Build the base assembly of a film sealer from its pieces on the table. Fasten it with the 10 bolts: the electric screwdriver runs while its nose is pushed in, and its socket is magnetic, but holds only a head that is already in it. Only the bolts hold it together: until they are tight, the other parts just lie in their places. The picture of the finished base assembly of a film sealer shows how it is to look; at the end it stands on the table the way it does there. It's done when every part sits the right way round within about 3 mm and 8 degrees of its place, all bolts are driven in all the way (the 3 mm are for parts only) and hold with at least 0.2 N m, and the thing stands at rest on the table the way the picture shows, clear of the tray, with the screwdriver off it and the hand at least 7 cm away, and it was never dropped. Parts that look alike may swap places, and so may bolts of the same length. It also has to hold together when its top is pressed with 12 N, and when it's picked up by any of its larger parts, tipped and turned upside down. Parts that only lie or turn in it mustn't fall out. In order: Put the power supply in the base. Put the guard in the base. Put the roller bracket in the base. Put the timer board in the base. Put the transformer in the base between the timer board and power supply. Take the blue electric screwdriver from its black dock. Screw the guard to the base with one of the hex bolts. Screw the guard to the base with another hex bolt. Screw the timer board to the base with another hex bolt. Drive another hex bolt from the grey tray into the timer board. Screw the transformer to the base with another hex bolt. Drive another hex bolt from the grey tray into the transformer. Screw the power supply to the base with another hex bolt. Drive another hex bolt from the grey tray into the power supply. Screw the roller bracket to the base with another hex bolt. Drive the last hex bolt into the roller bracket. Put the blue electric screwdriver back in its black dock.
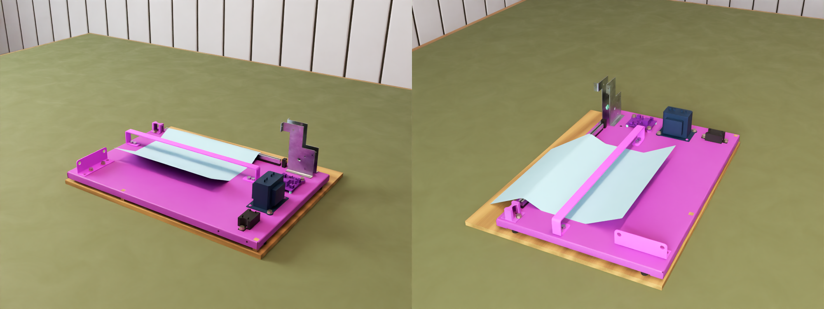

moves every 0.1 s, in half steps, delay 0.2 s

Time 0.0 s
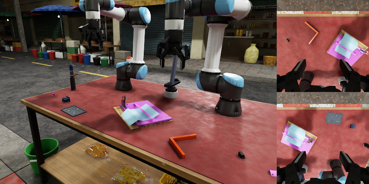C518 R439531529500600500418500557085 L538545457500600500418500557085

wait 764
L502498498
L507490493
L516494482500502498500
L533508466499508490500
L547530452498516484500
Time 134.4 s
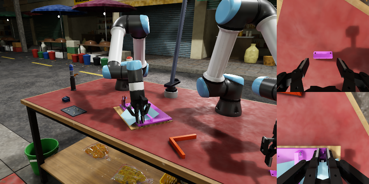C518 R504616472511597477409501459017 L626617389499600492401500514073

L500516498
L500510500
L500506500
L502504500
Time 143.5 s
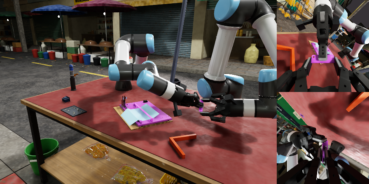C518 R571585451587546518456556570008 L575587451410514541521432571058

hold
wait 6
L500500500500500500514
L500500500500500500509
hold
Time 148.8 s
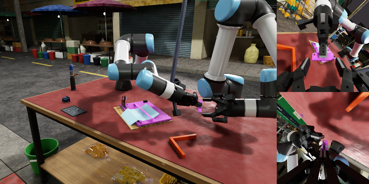C518 R570585451587546518456556570000 L576587450410514541521432570067

R438482528510498532500 L558486475503502492500
R439494551511500544500 L560490471506502485500
R447516568511502552500 L558498471509502475500
R454532577509506558500 L560502473512502467500
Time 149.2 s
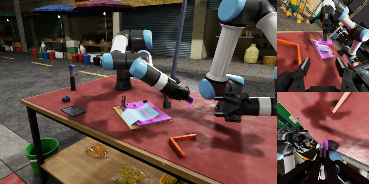C518 R558580455579558520448546572000 L588584445411518541518431570067

R456544577505510559500 L562502476513502463475
R460550574501514559500 L564502474513498461500
R467554568497518558500 L564504472511494459500
R473560567493522558500 L564508470511492459500
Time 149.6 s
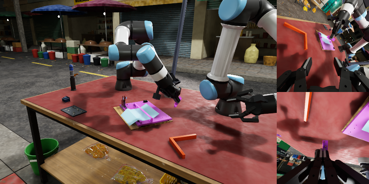C518 R548587471552583519440519578000 L602584439417535544501422563045

R478566562489524555500 L561512467509490459500
R481568550485524551500 L561516467507488459500
R483568536482524544500 L560516469508484457500
R487554521486516528500 L562518472508480457500
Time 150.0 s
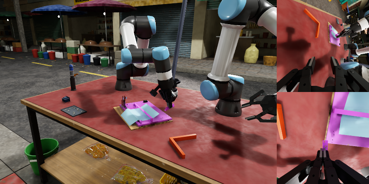C518 R542601485517598509450501587000 L616586433428555542472421555042

R495538511494506513500 L564518472506476456500
R499522506 L564520470503474458500
L563522468502472456500
L560524471501470458500
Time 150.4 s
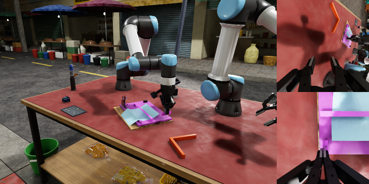C518 R540611489500600500458500591000 L630590426442573535441432544042

L560524473499468458500
L560526473497464459500
L558526473495462459500
L558528475493460461500
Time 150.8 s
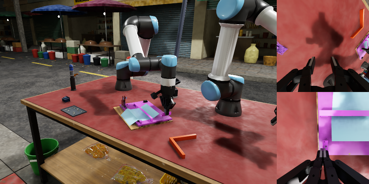C518 R540612489500600500458500591000 L644596420460588525415454526042

L560530473491458461500
L558536475489456462500
L554540475486454464500
L543540477488460470500
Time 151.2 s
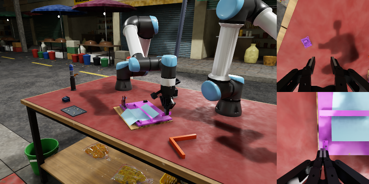C518 R540612489500600500458500591000 L657602414481597512402481499042

L531540482489470476500
L518534488492482485500
L507526493495492493500
L502516496
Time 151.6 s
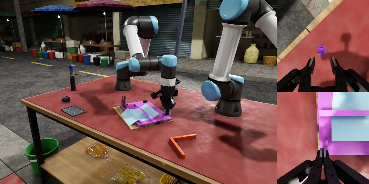C518 R540612489500600500458500591000 L665611410498600501404499473042

hold
hold
hold
hold
hold
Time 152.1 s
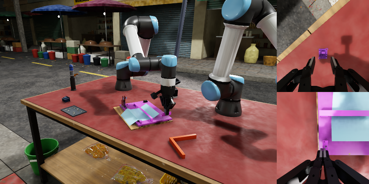C518 R540612489500600500458500591000 L666613409500600500404500472042

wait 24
R500502502
R498504502
R498504504
R498506504502502498500
R498508504
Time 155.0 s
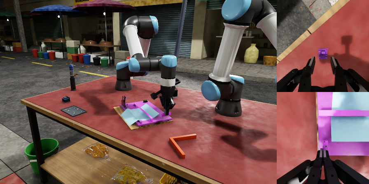C518 R540612489500600500458500591000 L666613409500600500404500472042

R498510504502500498500
R498508502
R498508500
R500506500
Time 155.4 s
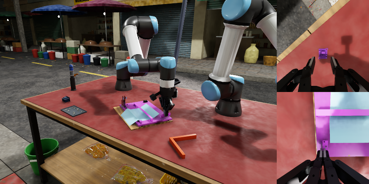C518 R539614490501600502459499591000 L666613409500600500404500472042

R500504500
hold
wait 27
R500502500500500498514
R500502500500500498503
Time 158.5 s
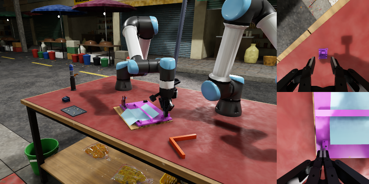C518 R539615490501600502459499591000 L666613409500600500404500472042

hold
hold
hold
hold
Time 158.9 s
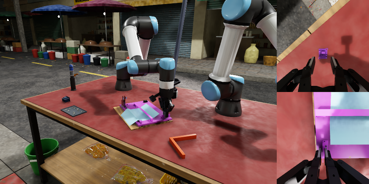C518 R539616490502600502459499591008 L666613409500600500404500472042

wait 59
L500506500
L498512500
L498518502
L498522502
L500524500
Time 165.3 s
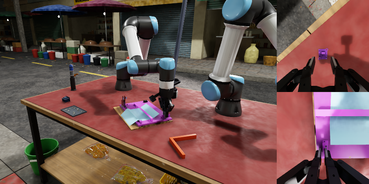C518 R539616490502600502459499591008 L666615409500600500404500472042

L500522498
L498516500
L498510500
L500506500
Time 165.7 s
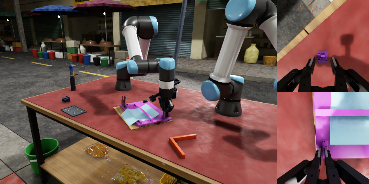C518 R539615490502600502459499591008 L666620410500600500404500472042

L502504500
hold
hold
hold
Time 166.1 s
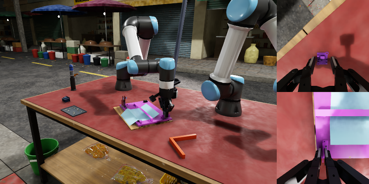C518 R539615490502600502459499591008 L666621410500600500404500472042

L500500500500500500460
L500502500500500500460
L500502500500500500462
hold
hold
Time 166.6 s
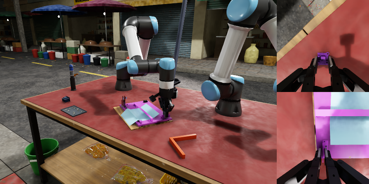C518 R539616490502600502459499591008 L666621410500600500404500472027

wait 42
R500498500 L500500500
R500490500 L500494502
R498480500 L499488504
R492462503 L491474509
R483446508 L478464517502502500500
R466438514 L464458526500510500500
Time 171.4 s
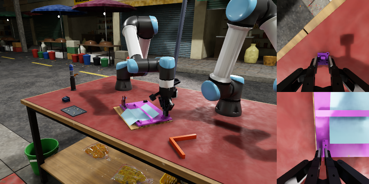C518 R539613490502600502459499591008 L666620410500600500404500472027

R447440521502496502500 L453462536500520500500
R423448530502494502500 L440470543502536500500
R408458539500492500540 L429480547502552500500
R404472540500492500540 L425484549502558500500
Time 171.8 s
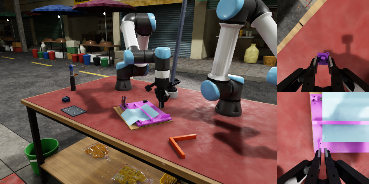C518 R531601493502600502458499591008 L658612416500600499402500479027

R406480542502492502540 L425484549500558500500
R406486544502490502513 L425486553500558502500
R401486546502490502500 L422486555500558502500
R402488544502492502500 L425486553500556500500
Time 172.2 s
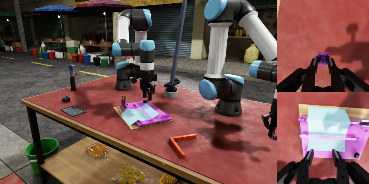C518 R511594502501600501453499588049 L642608426500600500402500521027

R402490540502492502500 L427490551502558500500
R402490538502492502500 L425490549502558502500
R402492538502492502500 L425492549502558502500
R402496540502492502500 L425492551500558502500
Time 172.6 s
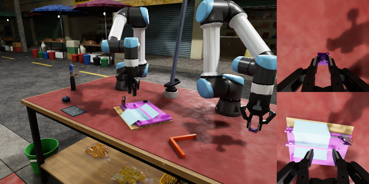C518 R489591511501600501447499585051 L626605438500600499421500561027

R400498544502492502500 L425494551500558502500
R396500543502492502500 L425494551500558502500
R396502541502492500500 L427494551502556502500
R396504543502490500500 L427494551502558500500
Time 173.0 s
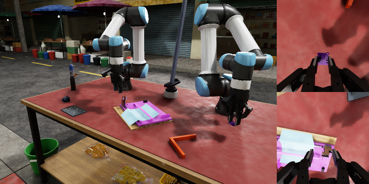C518 R467590520500600502441499581051 L609603449499600499456500590027

R397504545502490502500 L427496551500558500500
R399506548504492502500 L427496553500558502500
R404506544502492502500 L428494555499558504500
R406508542502492502500 L426492557502558502500
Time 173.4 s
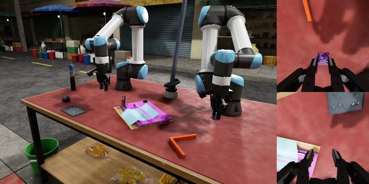C518 R445590530501600502436499577051 L593602461500600500498500600027

R404510540502492502500 L424494555502558502500
R402512540502492500500 L424498555502558502500
R402512540502492500500 L424502555500558502500
R402514542502492502500 L424502555500558502500
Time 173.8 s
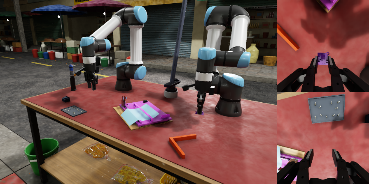C518 R424592540500600503431498573051 L577601473499600500542500591027

R402520544502492502500 L422500557502558502500
R402526542502492500500 L420502554501558504500
R404530540502490500500 L423502551501558504500
R404534540502490500500 L425500551502558502500
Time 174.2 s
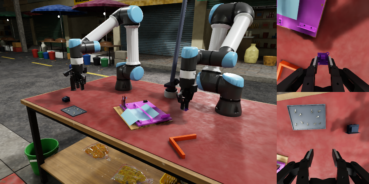C518 R402595549500600504427497568051 L560601486499600500577500564027

R412538539502492500500 L425500551500558502500
R429548531502494500500 L425500551499558504500
R449550520 L425502549501556504500
R466540512 L425502549502558502500
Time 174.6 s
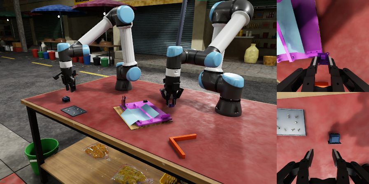C518 R382603558501600505422498563051 L544601497499600501597501524027

R481526508 L425502549502558502500
R494512503 L423504547502558502500
L422506544502558502500
L423508549499558504500
